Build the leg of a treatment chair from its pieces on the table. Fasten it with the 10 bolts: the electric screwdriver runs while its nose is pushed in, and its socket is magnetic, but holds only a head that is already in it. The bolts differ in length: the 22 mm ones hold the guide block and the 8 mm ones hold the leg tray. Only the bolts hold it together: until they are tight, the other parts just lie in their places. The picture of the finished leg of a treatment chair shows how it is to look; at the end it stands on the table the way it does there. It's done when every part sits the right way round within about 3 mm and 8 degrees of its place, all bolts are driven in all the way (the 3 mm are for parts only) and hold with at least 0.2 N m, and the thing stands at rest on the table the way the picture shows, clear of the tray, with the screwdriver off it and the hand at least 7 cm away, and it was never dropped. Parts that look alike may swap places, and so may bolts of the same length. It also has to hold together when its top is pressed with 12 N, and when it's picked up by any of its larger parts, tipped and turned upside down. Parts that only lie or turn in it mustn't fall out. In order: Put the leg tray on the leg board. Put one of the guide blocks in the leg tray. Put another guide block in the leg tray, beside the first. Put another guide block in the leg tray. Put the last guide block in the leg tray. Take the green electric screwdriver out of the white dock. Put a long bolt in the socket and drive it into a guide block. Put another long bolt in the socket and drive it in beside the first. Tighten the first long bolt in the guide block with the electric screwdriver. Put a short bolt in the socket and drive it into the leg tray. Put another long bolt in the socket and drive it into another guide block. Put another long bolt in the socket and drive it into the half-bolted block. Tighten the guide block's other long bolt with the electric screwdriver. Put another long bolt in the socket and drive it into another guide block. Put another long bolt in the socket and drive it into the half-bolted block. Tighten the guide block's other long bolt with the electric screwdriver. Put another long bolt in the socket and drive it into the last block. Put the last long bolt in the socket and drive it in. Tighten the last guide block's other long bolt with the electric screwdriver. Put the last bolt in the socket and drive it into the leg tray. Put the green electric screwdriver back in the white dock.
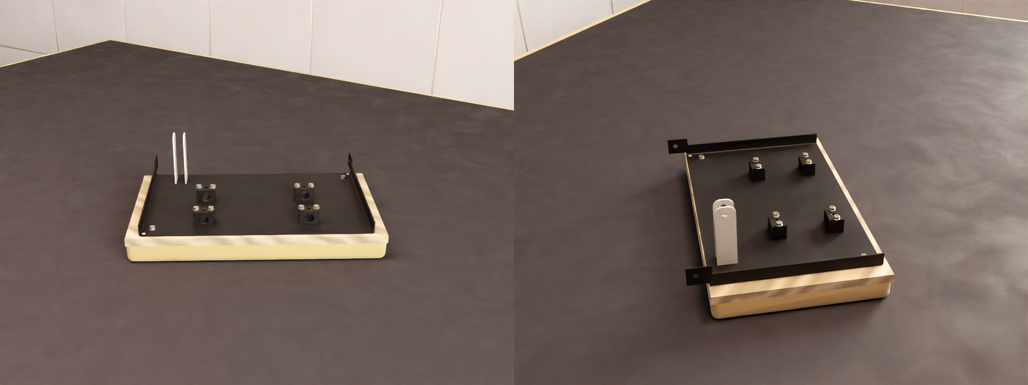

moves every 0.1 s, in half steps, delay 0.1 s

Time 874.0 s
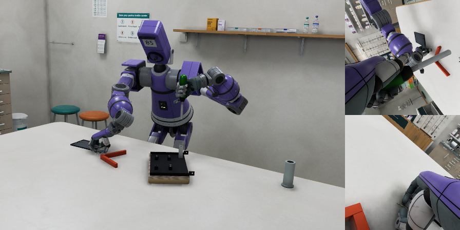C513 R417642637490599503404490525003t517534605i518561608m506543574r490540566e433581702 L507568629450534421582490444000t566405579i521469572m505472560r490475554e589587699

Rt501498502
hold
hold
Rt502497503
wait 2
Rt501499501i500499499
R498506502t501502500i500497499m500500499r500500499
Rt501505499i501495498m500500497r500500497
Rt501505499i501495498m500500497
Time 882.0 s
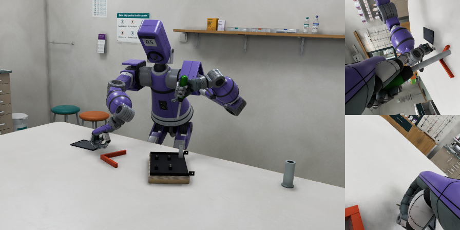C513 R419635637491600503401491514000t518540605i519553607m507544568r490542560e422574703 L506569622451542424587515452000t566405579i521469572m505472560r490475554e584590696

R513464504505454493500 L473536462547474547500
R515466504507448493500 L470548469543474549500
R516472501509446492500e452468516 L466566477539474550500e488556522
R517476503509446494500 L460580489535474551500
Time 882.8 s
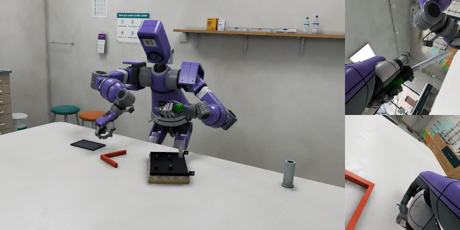C513 R425624639496600509417501444000t518540605i519553607m507544568r490542560e403564710 L491596615444547432562579504000t566405579i521469572m505472560r490475554e574614705

R521486503510446498500 L477550508
R521486505510446498500 L487530506
R523488504510444498500 L495514505
R521490505510444500500
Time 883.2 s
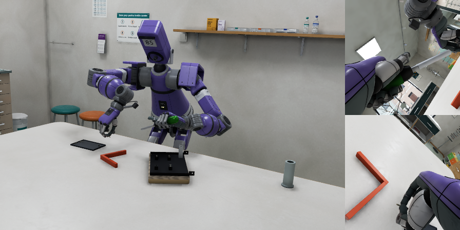C513 R430621640493599514445507417000t518540605i519553607m507544568r490542560e398561712 L486605616444546431558581507000t566405579i521469572m505472560r490475554e570619707

R521492505509444503500e486488511
R521492506509444503500 Le504496497
R521492506509444503500t499502499
R519496507509446505500
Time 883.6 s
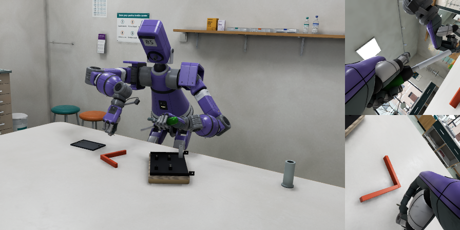C513 R434619641485598516481513403000t518540605i519553608m507544568r490542560e395560714 L486606617444546432558581507000t566405579i521469572m505472560r490475554e570620708

R519492505509446505500
R521494506509444505500e498494502
R521496505507446507500 Le502496500
R521496505505444507500
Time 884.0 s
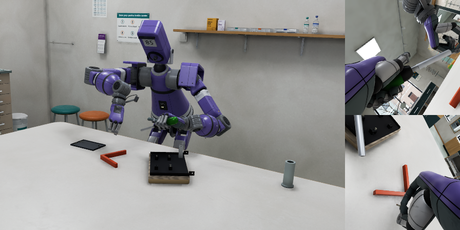C513 R438618642475596514519519404000t517540605i519553608m507544568r490542560e395559715 L486605617444546431558581507000t566405579i521469572m505472560r490475554e570619708

R519500507505446507500t501502499 L500502500502500500500
R519494507503446508500e500494500
R519498507504444510500
R519496507504444510500
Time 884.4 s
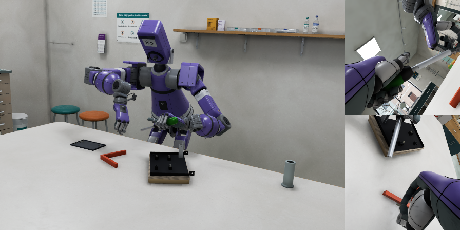C513 R441617642466594505553523418000t518540605i519553608m507544568r490542560e395559714 L486606617444546432558581507000t566405579i521469572m505472560r490475554e571619707

R519498507502444510500 L502498500
R519500505502446510500
R521500505500446510500
R521498505499446508500e507500495
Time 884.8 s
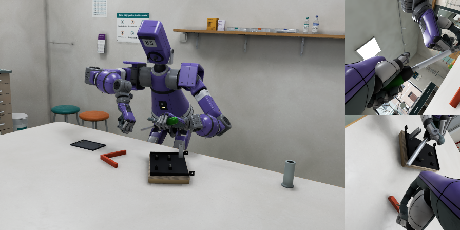C513 R445617643460591492578530445000t518540605i519553608m507544568r490542560e396560713 L486606617444546432558581507000t566405579i521469572m505472560r490475554e571619707

R521498505497444509500
R519498505497444509500
R519500505495446509500
R519500503495446509500
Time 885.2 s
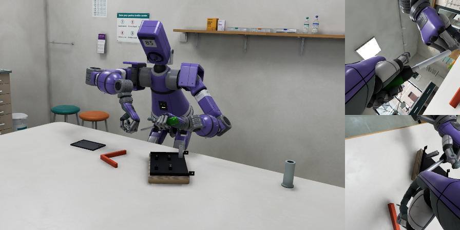C513 R450616643461588474591534478000t518540605i519553608m507544568r490542560e397561713 L486606617444546432558581507000t566405579i521469572m505472560r490475554e571619707

R519500503495446509500e508502497
R518498501493444507500
R516500501493444507500
R517504503493444505500
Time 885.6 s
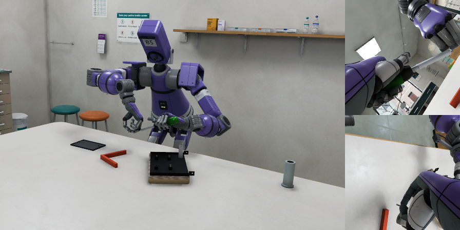C513 R454616643469585456591539512000t518540605i519553608m507544568r490542560e398563712 L486606617444546432558581507000t566405579i521469572m505472560r490475554e570619708

R521502503491444506500
R521500503490446504500
R522500500490448504500e509504494
R520498499492452503500
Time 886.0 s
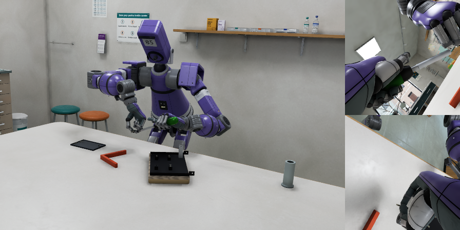C513 R458616643487581442578544544000t518540605i519553608m507544568r490542560e400565711 L486606617444546432558581507000t566405579i521469572m505472560r490475554e570619708

R520498497492458503500
R518500497494466501500
R516500497496476501500
R510498498498486500500
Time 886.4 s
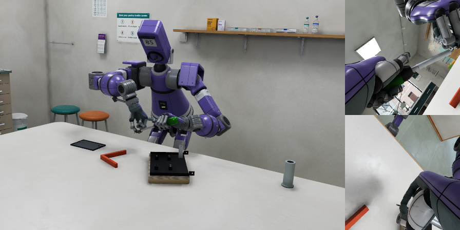C513 R463616642502578437563548561000t518540605i519553608m507544568r490542560e402566710 L486606617444546432558581507000t566405579i521469572m505472560r490475554e570619708

R506498499
hold
hold
hold
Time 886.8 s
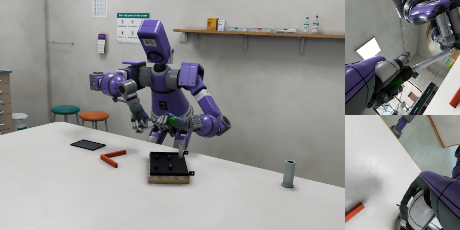C513 R464616642505577437560548563000t518540605i519553608m507544568r490542560e403566710 L486606617444546432558581507000t566405579i521469572m505472560r490475554e570619708

hold
hold
hold
hold
hold
R500500500500498500500
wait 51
Ri500498499
hold
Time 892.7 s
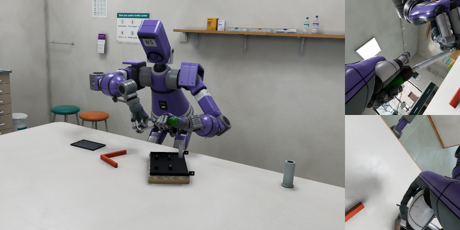C513 R464616642505577437560548564000t518540605i519553608m507544568r490542560e403566710 L486606617444546432558581507000t566405579i521469572m505472560r490475554e570619708

hold
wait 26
R502498500500504502500t501504498i501496498
R506494497505508503500t501508496i501493496m500500499
R508492499507510505500t501511494i502490494m500500498r500500498
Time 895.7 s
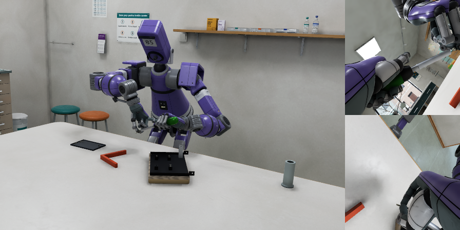C513 R465616641503578438561548563000t518540605i519553608m507544568r490542560e404566709 L486606617444546432558581507000t566405579i521469572m505472560r490475554e570619708

R510490498509510505500m500500497
R510492498507508503500m500500497r500501497
R510492496t502511493i502489493
R508494497m500501498r500501498
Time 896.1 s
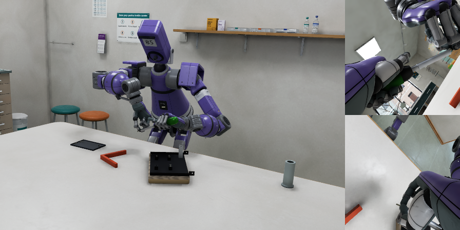C513 R466614641497581441563547562000t518541606i519553608m507544564r490542557e407564707 L486605616444546432558581507000t566405579i521469572m505472560r490475554e570619708

R510494496
R511494496
R513494494
R513492494
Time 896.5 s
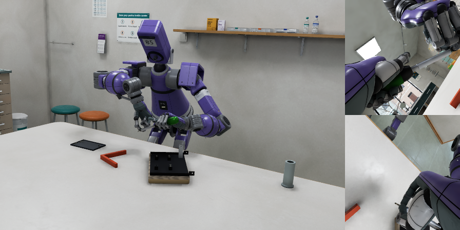C513 R468613640497581441563547562000t519540606i519553608m507545563r490543556e409564706 L487605616443546432558581507000t566405579i521469572m505472560r490475554e570619707

R513492494i502490494
R513492496
R513494496
R511494496t499511492
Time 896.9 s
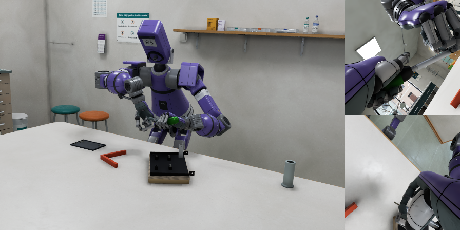C513 R469613639497581441563547562000t520541606i520553608m507545563r490543556e411563706 L487605616443546432558581507000t566405579i521469572m505472560r489475554e570619707

hold
R506496499t500511493
R500498502
R497500505
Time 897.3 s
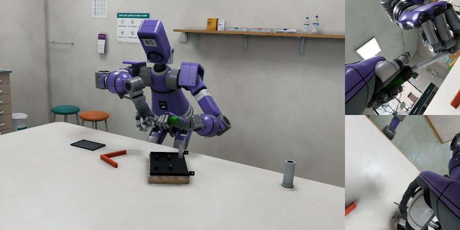C513 R469613639497581441563547562000t519541606i520552607m507545563r490543556e411564706 L487605616443547432558581507000t566405579i521469572m505472560r489475554e570619707

R495500505e490494504
R494500503
hold
hold
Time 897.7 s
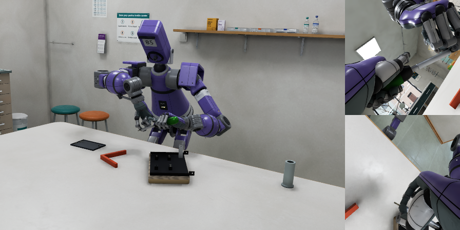C513 R468613640498581441563547562000t519541606i520552607m507545563r490543556e409563706 L486605617443547432558581508000t566405579i521469572m505472560r490475554e570619707

Rt500511492
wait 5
R500500500t500509494i501493496
Rt500503498i500498499
R500500502t500499500i500501500
Rt500498500
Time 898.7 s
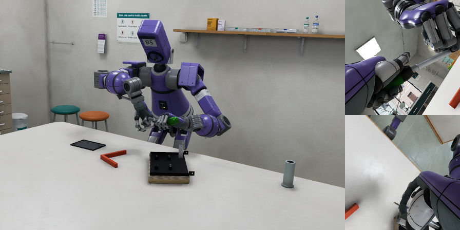C513 R468613640498581441563547562000t519541606i520552608m507545563r490543556e409563706 L486606617443547432558581508000t566405579i521469572m505472560r490475554e570619707

Rt500498500i500502500
Rt500497500i500503500
Rt500494500i499507500m500500502r500499501
Rt499494500i499510500m500499505r500499505
